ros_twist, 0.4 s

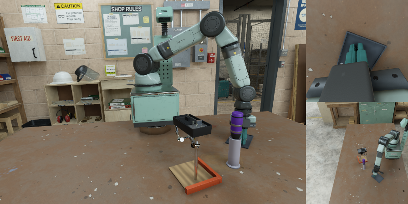R 259 379 16, 10 -3 -99, -21 -98 0, 6. Camera 917 -73 391, -97 7 -24, 8 100 -4

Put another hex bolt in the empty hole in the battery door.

twist: {linear: {x: 0.004, y: -0.007, z: 0.035}, angular: {x: -0.03, y: 0.00, z: -0.02}}
gripper: {position: 0.000}
